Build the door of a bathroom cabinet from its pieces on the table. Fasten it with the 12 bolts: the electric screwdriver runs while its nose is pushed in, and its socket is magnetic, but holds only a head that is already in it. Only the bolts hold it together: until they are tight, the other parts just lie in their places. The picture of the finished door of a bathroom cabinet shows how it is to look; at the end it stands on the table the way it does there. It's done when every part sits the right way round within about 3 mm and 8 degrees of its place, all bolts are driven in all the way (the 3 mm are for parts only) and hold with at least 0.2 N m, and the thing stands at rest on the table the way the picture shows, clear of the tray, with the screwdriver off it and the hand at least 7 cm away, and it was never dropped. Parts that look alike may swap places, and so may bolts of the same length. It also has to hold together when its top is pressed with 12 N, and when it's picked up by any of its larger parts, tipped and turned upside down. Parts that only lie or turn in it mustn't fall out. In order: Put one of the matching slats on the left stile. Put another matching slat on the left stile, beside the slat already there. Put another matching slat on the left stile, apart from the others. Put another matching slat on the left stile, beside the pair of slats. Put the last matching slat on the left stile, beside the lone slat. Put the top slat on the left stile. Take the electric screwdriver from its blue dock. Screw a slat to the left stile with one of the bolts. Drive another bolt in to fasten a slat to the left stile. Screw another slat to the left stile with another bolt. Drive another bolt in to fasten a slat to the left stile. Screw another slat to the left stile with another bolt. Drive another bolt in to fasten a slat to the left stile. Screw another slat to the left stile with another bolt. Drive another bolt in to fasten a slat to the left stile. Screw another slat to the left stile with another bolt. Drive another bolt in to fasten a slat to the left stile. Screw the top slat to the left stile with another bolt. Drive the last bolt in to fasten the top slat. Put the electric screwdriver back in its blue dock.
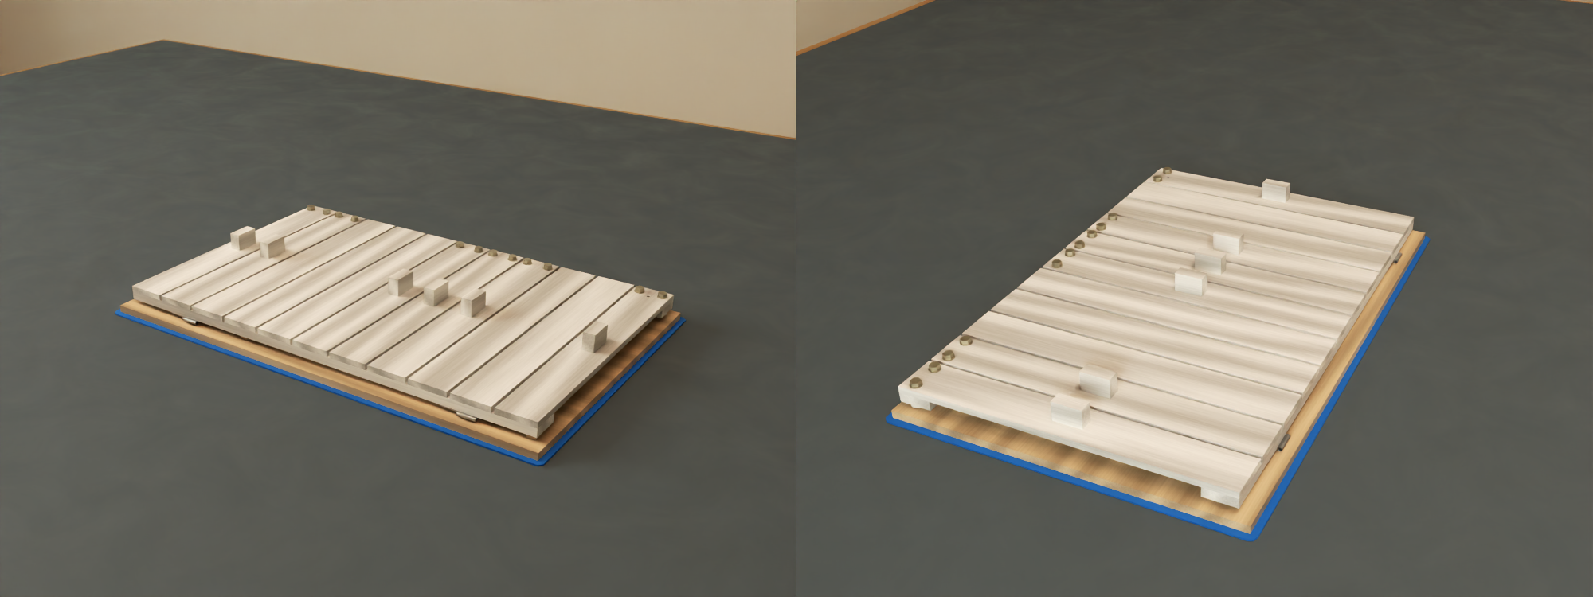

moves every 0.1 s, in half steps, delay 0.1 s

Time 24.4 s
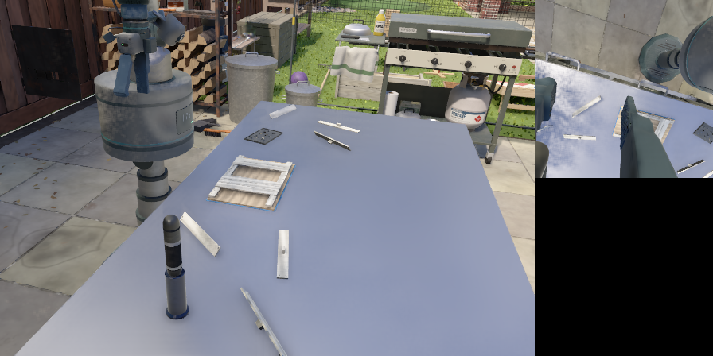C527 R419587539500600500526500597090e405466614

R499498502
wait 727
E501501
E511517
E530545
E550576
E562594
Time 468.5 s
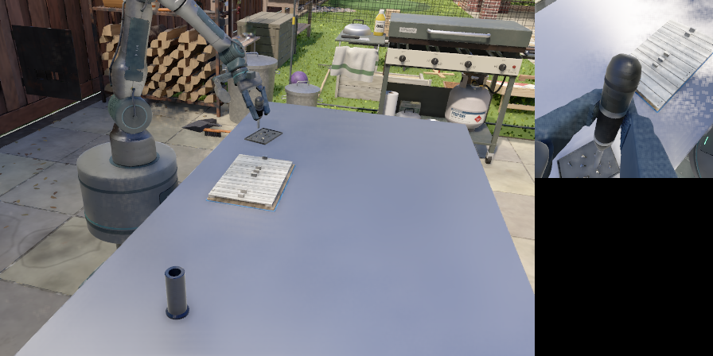C527 R496633624540579453409528471026e405524618

R441474398479528502500
R440472404481528504500
R440472408481526505500
R442472409481526504500
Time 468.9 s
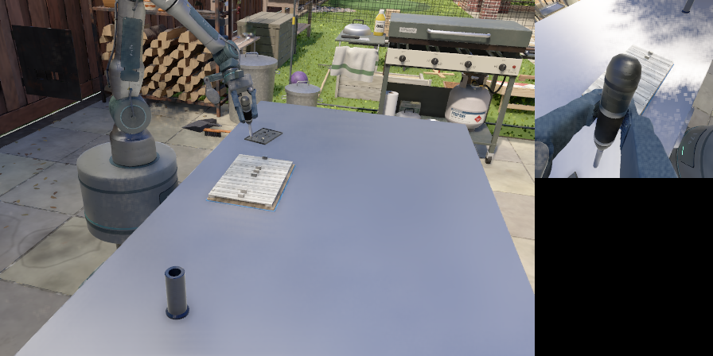C527 R484628603528572436404524485026e399523614

R444474410482526504500
R448476411482526505500
R449480410482526508500
R453484410482526509500
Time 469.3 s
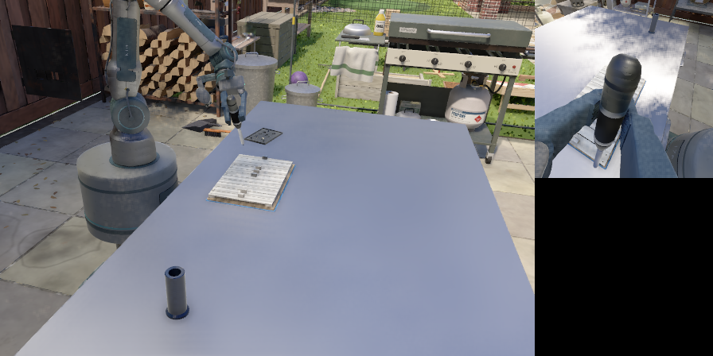C527 R474624585513564424402519499027e395523611

R457486409483526509500
R457488410481526508500
R459486409481526509500
R461486410484526511500
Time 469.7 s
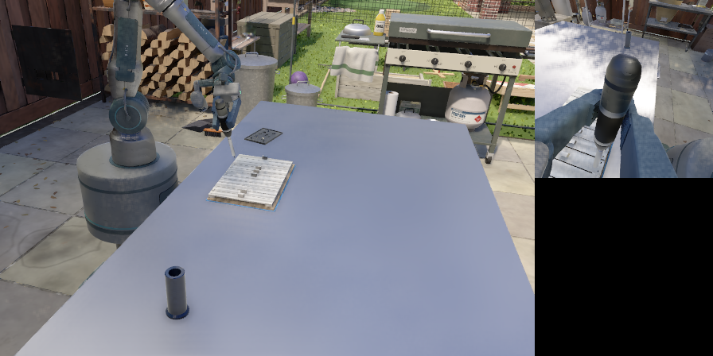C527 R465621567495555416402514515027e398523610

R463488410484526512500
R466492414483528513500
R472494419482530515500
R479496424483530517500
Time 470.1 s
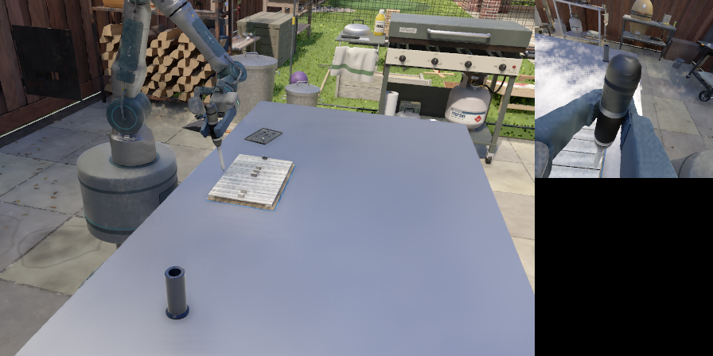C527 R458620548474544414406508533027e407524608

R483498431484530518500
R488500444486528516500
R493502463489522513500
R497504480492516510500
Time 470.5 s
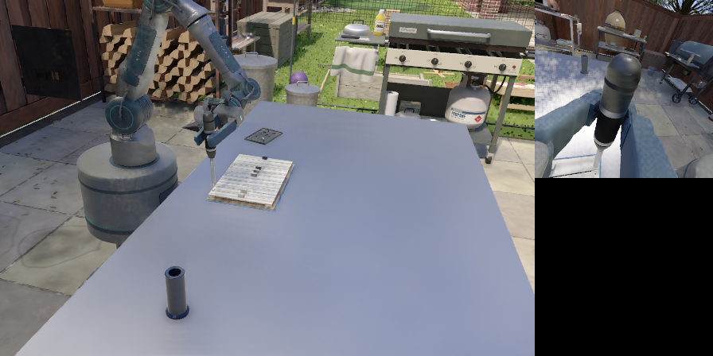C527 R456620535452531418414502551026e423529602

R500506493494510506500
R502504499498506504500
hold
R498498501
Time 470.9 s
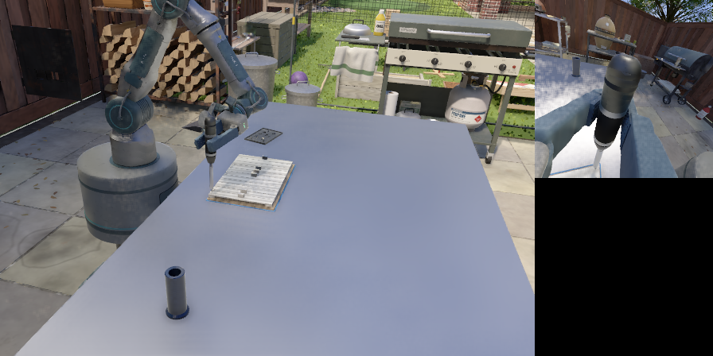C527 R456622534445526421418500557026e431533598

hold
hold
hold
hold
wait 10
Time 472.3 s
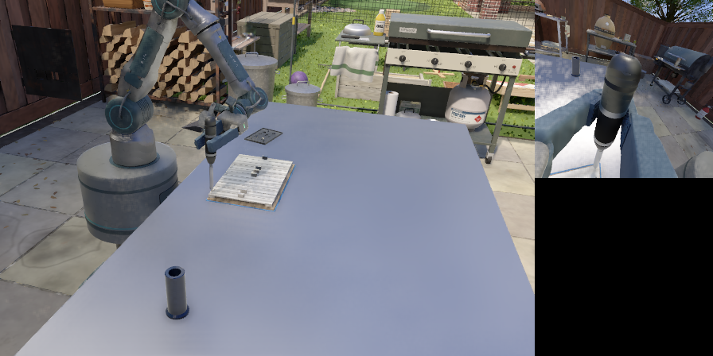C527 R456622534445526421418500557026e432533598

hold
hold
hold
hold
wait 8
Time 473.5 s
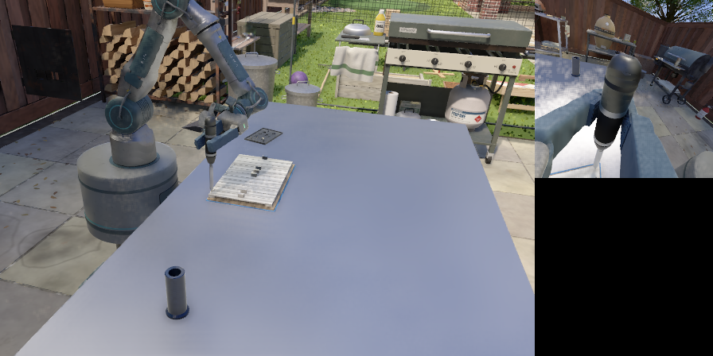C527 R456622534445526421418500557026e432533598

hold
hold
hold
hold
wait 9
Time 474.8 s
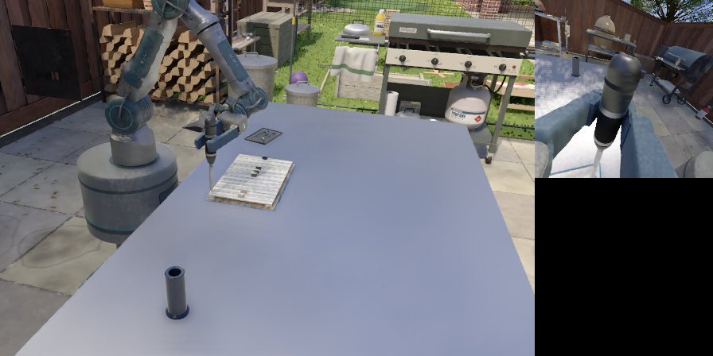C527 R456622534445526421418500557026e432533598

hold
hold
hold
hold
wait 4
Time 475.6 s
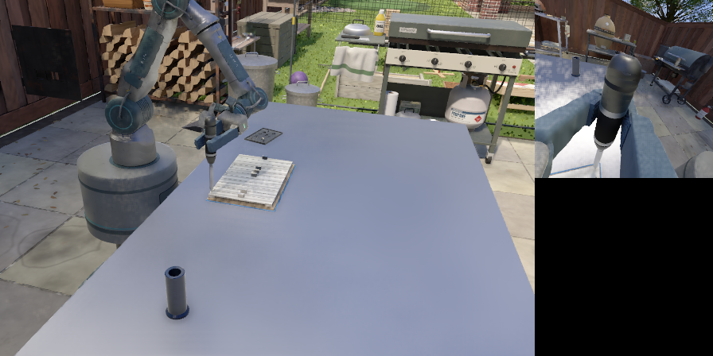C527 R456622534445526421418500557026e432533598

hold
hold
hold
hold
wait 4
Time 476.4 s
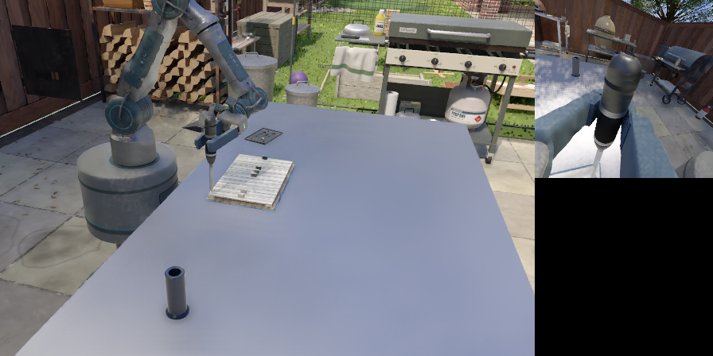C527 R456622534445526421418500557026e432533598

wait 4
R496500501
R496502501
R497502500
hold
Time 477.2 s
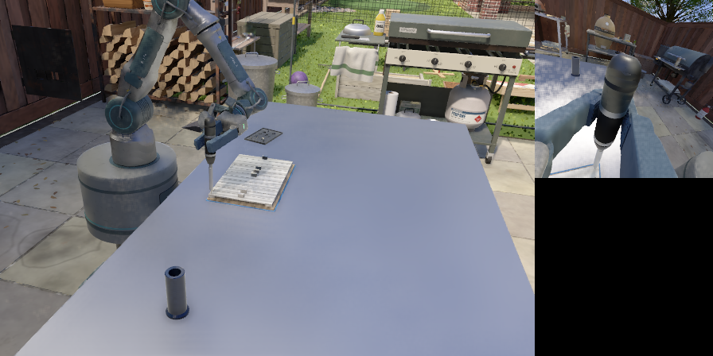C527 R456622534445526421418500557026e432533598

R498498501499500498500
hold
hold
hold
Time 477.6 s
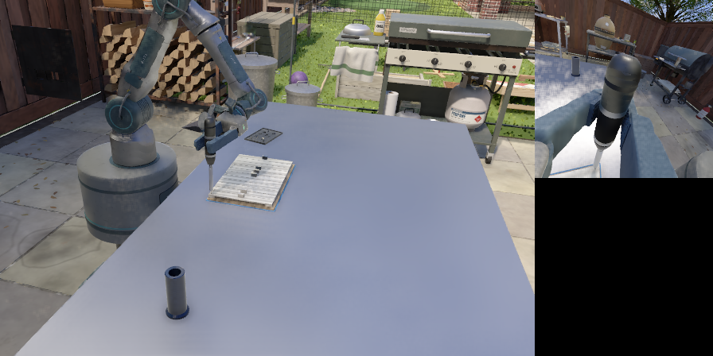C527 R456623533445526421418500557026e432533598

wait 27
R500498503
R498498504
hold
hold
hold
hold
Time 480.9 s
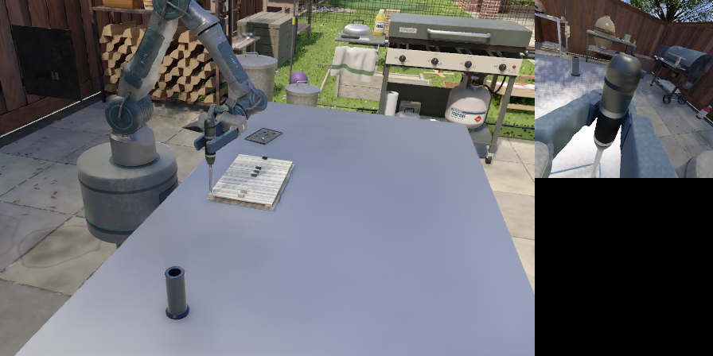C527 R456623534445526421418500557026e432533598

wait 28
R500502503
R500506503
hold
R497500500
hold
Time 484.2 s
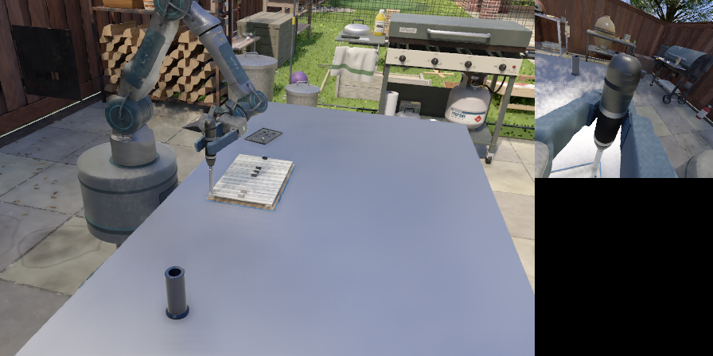C527 R456624534445526421418500557026e433534598

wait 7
R498498501
R498502501
R500504503
R498506501
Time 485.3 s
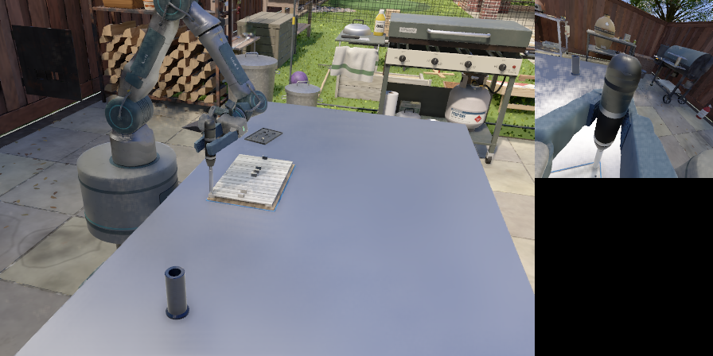C527 R456624534445526421418500557026e433534598

R498506501
R497508500
R497508500
hold
